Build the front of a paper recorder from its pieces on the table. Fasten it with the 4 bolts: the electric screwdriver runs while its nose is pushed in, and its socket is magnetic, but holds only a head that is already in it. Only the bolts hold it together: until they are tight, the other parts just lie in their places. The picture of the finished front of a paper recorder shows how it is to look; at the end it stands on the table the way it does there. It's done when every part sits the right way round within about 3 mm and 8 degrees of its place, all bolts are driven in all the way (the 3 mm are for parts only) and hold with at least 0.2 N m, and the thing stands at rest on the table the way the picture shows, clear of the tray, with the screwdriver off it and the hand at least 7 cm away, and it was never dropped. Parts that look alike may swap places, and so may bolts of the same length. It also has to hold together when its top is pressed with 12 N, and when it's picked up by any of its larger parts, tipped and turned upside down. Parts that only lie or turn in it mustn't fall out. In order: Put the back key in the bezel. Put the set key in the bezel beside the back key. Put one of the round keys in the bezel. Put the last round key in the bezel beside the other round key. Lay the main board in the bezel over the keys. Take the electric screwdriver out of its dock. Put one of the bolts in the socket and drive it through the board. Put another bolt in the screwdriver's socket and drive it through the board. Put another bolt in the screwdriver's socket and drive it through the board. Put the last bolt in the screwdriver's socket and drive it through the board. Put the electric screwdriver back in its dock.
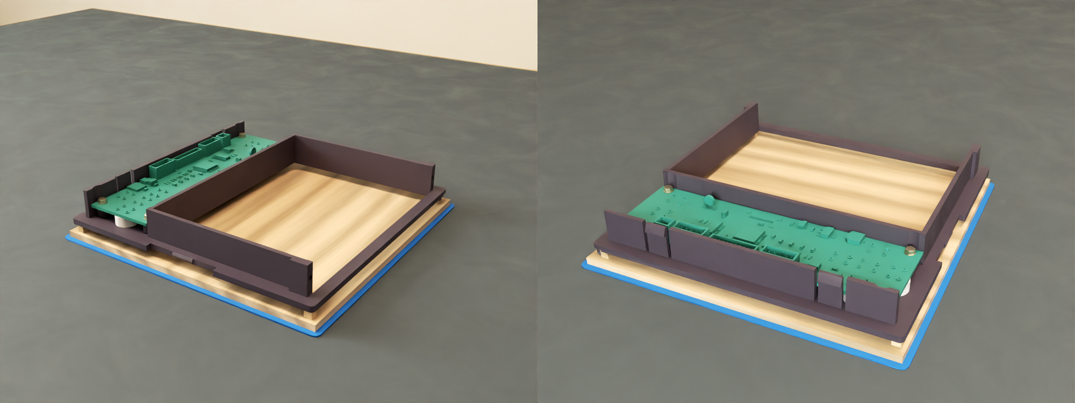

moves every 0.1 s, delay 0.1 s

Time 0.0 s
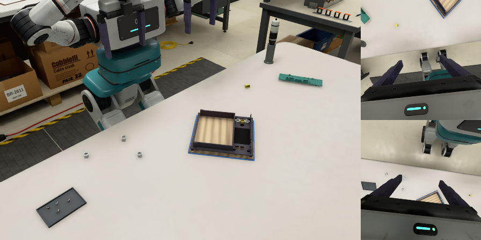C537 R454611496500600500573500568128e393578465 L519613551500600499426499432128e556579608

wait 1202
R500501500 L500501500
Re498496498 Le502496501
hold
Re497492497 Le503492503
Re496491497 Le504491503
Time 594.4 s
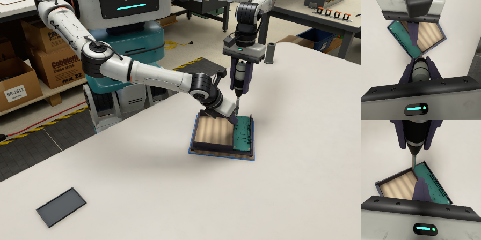C537 R548666466550578538567494426000e442595448 L550642481500600498420501560037e579584550

L502501499
L503501499
hold
L501501500
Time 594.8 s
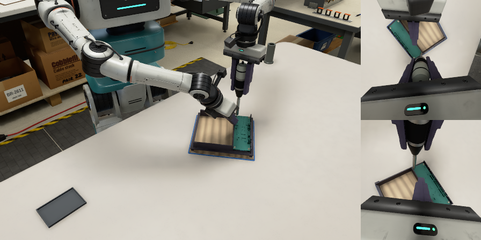C537 R548666466550578538567494426000e442595448 L551643480500600498420501560037e579584551

L499501500
hold
hold
hold
hold
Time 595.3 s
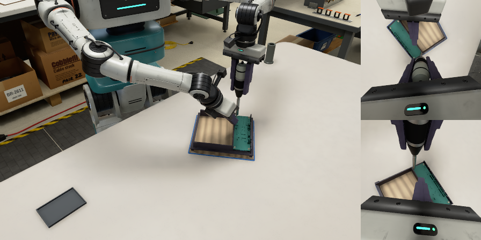C537 R548666466550578538567494426000e442595448 L551643481500600498420501560037e579584551

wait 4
L501498499
L500496499
hold
L501500499
L501502499
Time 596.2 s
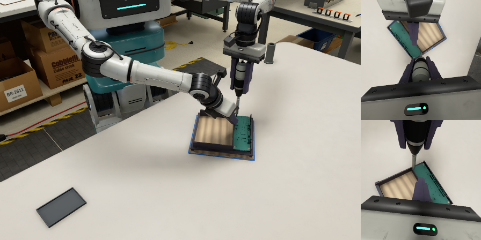C537 R548666466550578538567494426000e442595448 L550642480500600498420501560037e579584550

L502502499
L503500499
hold
L500500500
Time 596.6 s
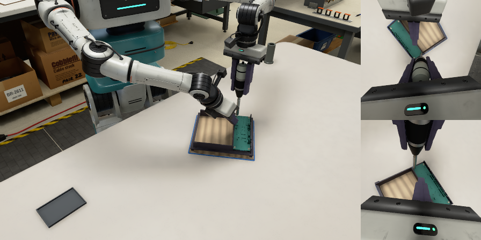C537 R548666466550578538567494426000e442595448 L551643480500600498420501560037e579584550

L499501500
hold
L500501499
hold
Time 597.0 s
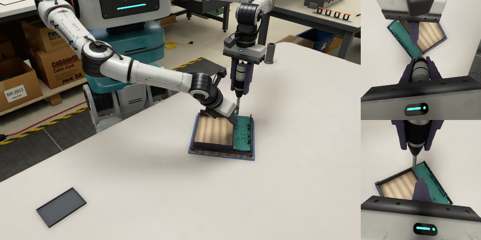C537 R548666466550578538567494426000e442595448 L551643480500600498420501560037e579584550

hold
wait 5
L501500500
L500502500
L500504500
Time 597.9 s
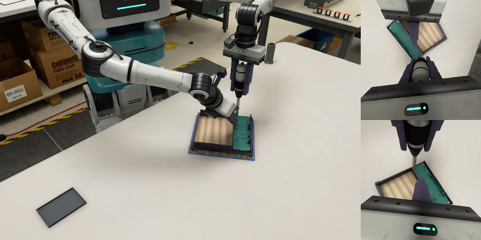C537 R548666466550578538567494426000e442595448 L551643480500600498420501560037e579584550

L500505499
L500505499
L500506500
L500506500
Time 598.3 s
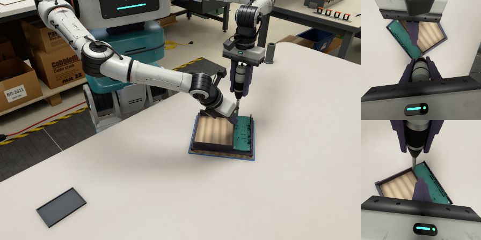C537 R548666466550578538567494426000e442595448 L550645480500600499420501560037e579585550

hold
hold
L501505500
hold
